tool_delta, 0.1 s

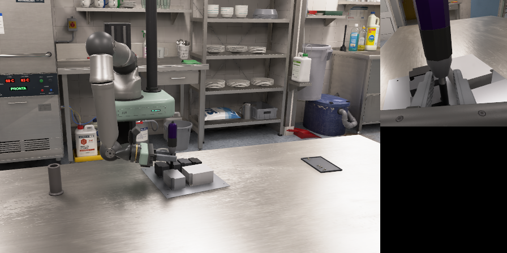R -55 513 1324, 98 14 14, 14 0 -99, 28. Base. Camera 595, 0 29 96, 100 -2 0

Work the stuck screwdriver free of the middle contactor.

R500501501496500501500 B500500500
